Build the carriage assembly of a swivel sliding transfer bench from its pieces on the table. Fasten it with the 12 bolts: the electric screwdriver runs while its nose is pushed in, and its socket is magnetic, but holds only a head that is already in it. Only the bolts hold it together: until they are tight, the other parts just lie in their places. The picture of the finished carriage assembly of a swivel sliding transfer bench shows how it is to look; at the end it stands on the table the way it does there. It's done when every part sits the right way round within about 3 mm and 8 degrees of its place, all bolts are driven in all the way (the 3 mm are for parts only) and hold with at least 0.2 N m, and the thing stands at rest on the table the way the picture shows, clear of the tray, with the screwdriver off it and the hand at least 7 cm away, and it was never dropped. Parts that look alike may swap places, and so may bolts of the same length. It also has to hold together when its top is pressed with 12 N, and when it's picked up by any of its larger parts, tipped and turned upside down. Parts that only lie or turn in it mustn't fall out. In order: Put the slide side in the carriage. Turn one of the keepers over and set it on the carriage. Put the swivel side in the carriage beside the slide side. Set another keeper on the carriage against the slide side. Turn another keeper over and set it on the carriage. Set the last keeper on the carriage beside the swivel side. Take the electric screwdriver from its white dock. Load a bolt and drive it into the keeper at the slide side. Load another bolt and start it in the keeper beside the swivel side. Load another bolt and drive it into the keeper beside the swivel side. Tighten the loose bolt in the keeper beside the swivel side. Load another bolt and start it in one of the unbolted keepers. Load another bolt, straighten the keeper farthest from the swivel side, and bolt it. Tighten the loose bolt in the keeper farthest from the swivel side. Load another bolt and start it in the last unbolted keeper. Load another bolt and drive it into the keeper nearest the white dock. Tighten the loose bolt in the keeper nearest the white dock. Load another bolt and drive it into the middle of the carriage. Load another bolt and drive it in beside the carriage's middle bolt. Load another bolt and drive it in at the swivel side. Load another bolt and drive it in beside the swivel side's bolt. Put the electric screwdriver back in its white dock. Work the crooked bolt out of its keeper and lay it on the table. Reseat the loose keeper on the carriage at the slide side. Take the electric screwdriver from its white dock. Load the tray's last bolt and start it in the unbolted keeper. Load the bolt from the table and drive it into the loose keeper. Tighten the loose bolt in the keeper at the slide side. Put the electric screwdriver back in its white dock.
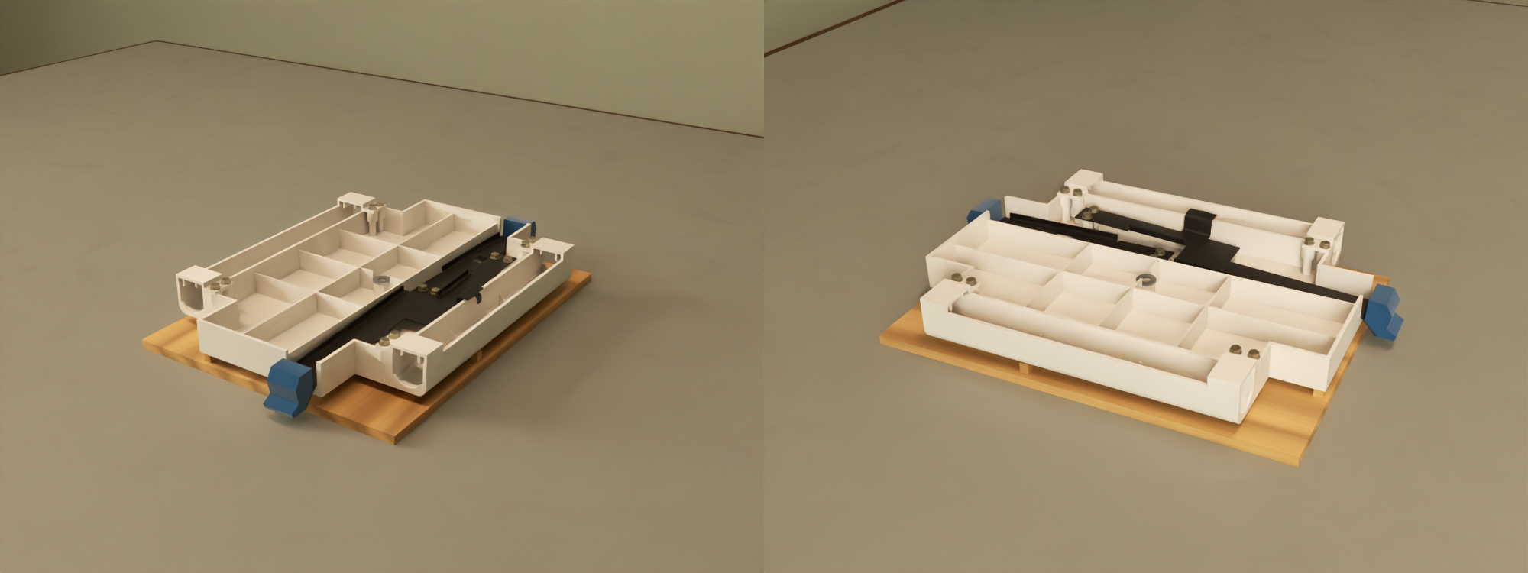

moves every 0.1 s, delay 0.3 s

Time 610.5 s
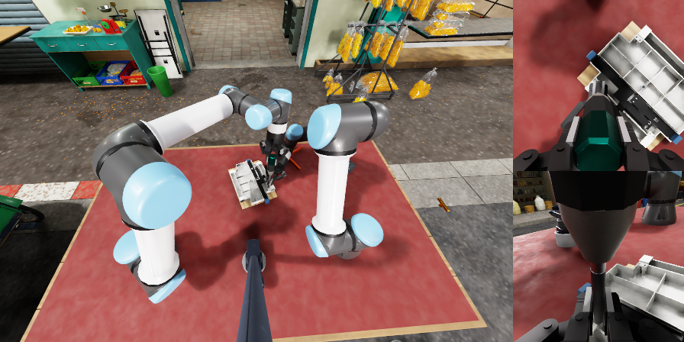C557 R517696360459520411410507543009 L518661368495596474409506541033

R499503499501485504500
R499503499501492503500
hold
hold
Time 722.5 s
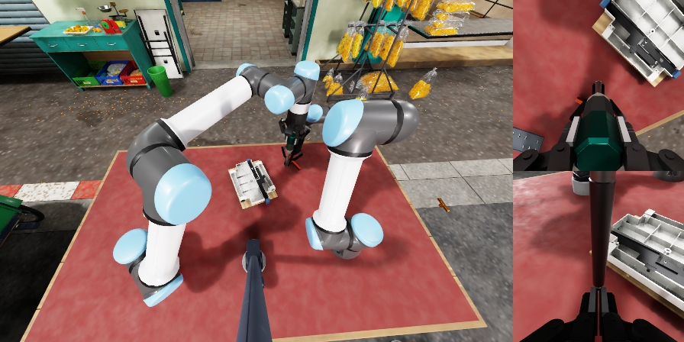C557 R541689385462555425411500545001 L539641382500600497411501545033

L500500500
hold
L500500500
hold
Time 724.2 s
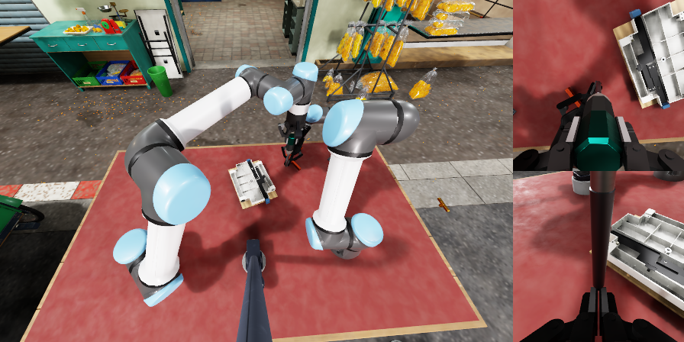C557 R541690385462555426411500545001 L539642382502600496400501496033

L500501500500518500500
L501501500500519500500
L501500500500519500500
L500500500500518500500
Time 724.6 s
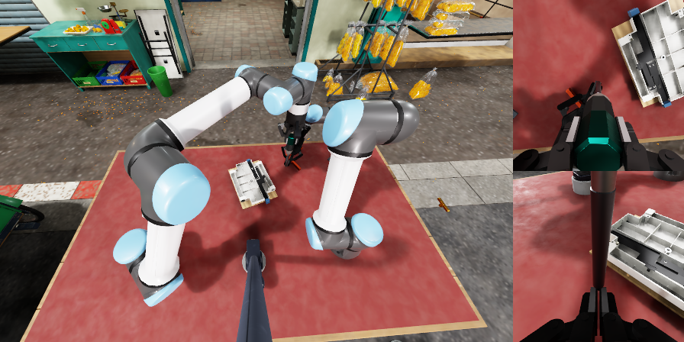C557 R541690385462555426411500545002 L539642382501600496401502513033

L500500500500518500500
L500500500500518500500
L500500500500518500500
L500500500500518500500
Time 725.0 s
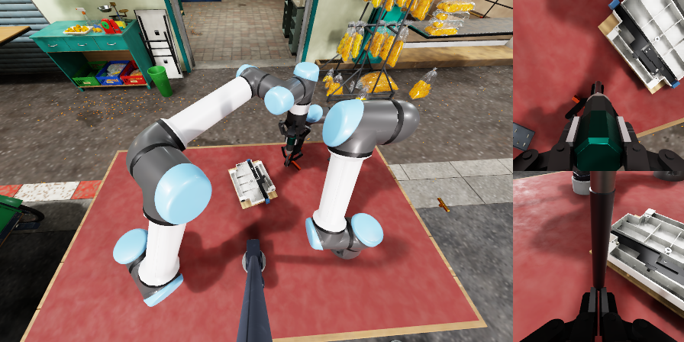C557 R541690385462555426411500545001 L539642382500600497408502540033

L500500500500518500500
L500500500500518500500
L500499499500518500500
L500499500500518500500
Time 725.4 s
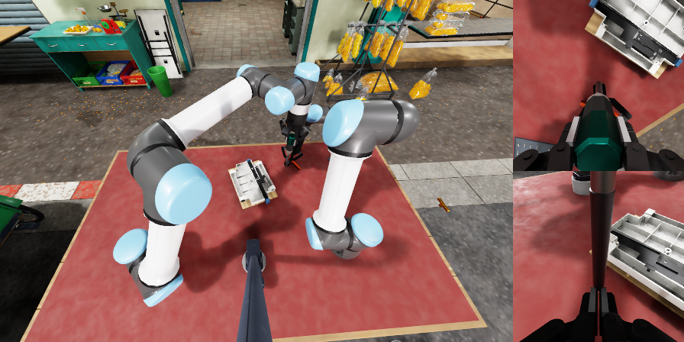C557 R541690385462555426411500545001 L539642382499600497425501567033

L500499500500516500500
L500499500500510500500
hold
L500499500
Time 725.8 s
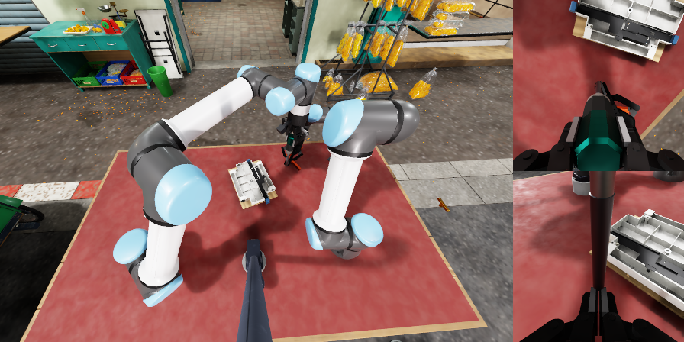C557 R541689385462555425411500545001 L539642382499600498443501582033

hold
hold
hold
hold
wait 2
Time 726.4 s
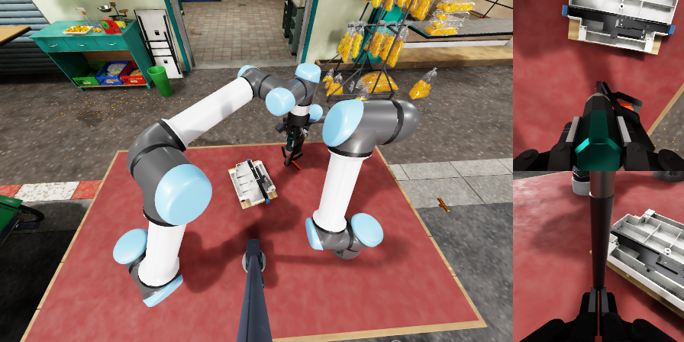C557 R541689385462555425411500545001 L539642382499600498448501585033

R500500500500500500506 L500498500
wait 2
L500496499
L499491497
R501501503 L496487492
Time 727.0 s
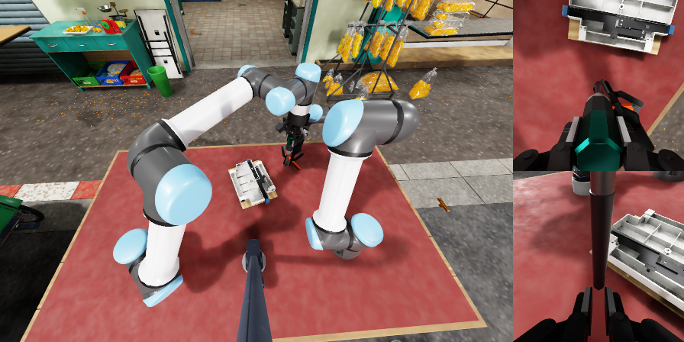C557 R541689385462555425411500545012 L539642382499600498448501585033

R503501507 L493487486
R503500507 L494491487
hold
hold
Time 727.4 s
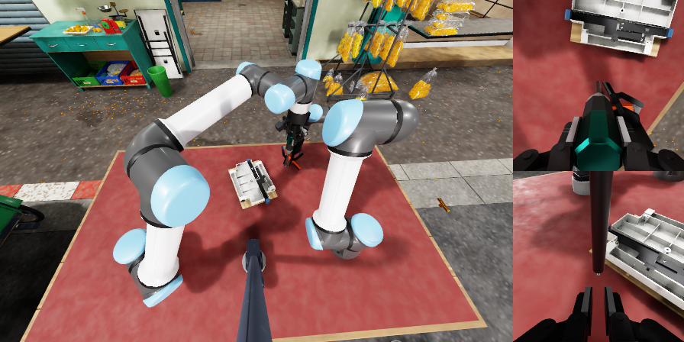C557 R542690387462555425411500546012 L537637378499600498448501585033

R500500500
L500498500
hold
hold
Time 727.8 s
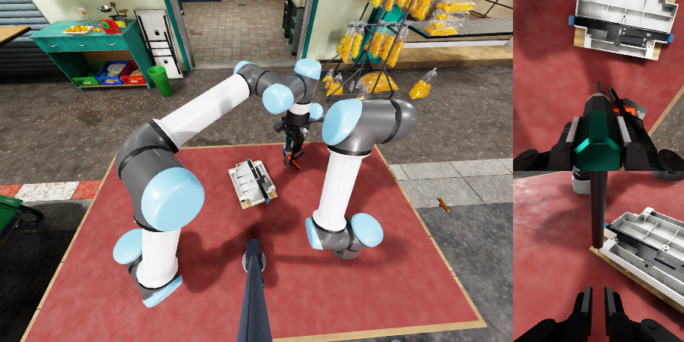C557 R542690387462555425411500545012 L537637377499600498448501585033

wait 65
R502500504 L496500502500498500500
R505499509 L491501505500496500500
R503499506505497502500 L483503510500492500500
R498500497511495504500 L474506514500488500500
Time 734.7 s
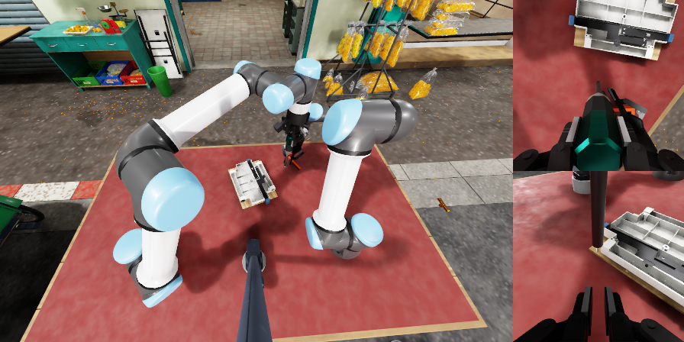C557 R543689388462555425411500545012 L536637378499600498447501585033

R492501487515493505500 L467508518500486500500
R488502480516493505503 L464508520500485500500
R486501478516493505503 L463508521500484501500
R486500477517493505494 L462508521500483501500
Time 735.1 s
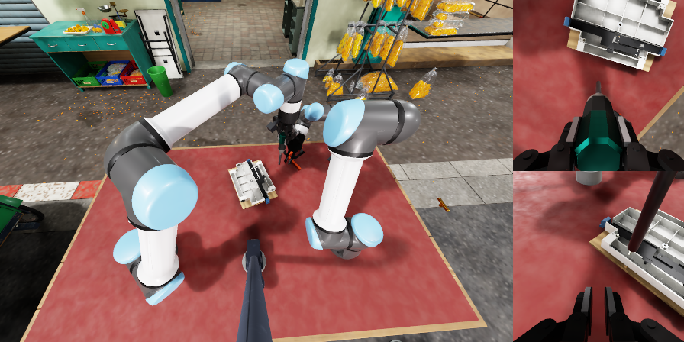C557 R542690387463562431408489539012 L526640384499600497434501575033

R487500477517492505500 L462509521500483500500
R488500477517492505500 L463509521500484500500
R488500478517492504500 L472514517500488501500
R488500479516492504500 L483519510500492501500
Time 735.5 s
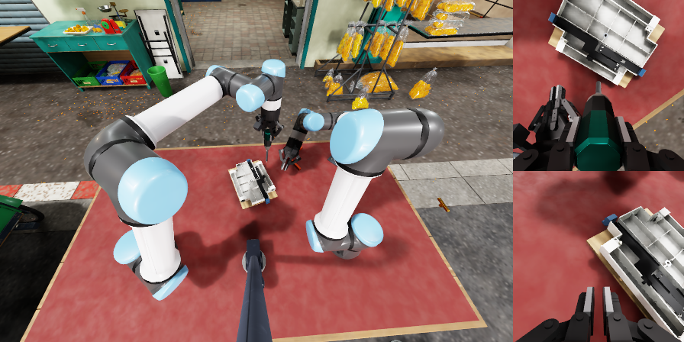C557 R536690377465575444406474524010 L510644393500600497417502556033

R488501478516491503500 L492519504
R488502477516491502500 L497515501
R487502477516490502500 L500507500501500500500
R487501478516490501500
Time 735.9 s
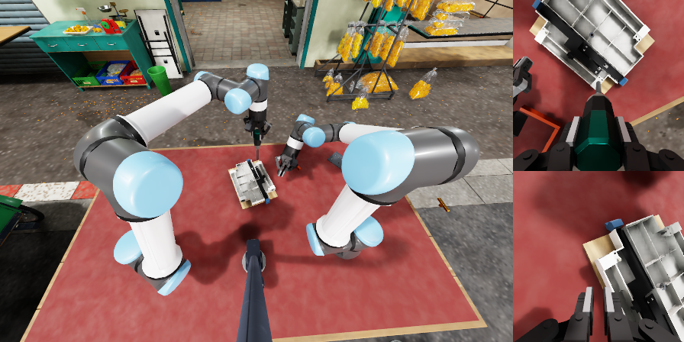C557 R530691366468586461406465501009 L501652398500600496411501545033

R488500479516490501500
R488501478516490501500
R489507480514491501500
R491515484511493501500
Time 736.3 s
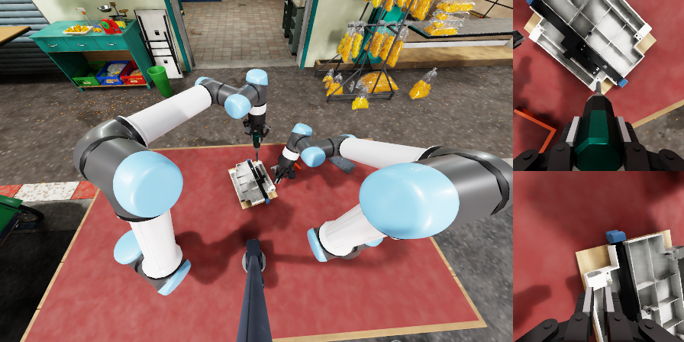C557 R524691357471593478409466478009 L501654398500600497411501545033

R495518490507496501500
R498516496
R500510500
hold
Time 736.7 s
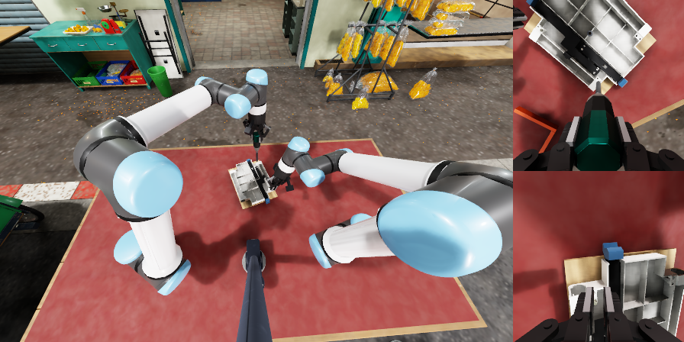C557 R521696351472595489411470465009 L501654398500600497411501545033

hold
hold
R500500499
hold
R500500500
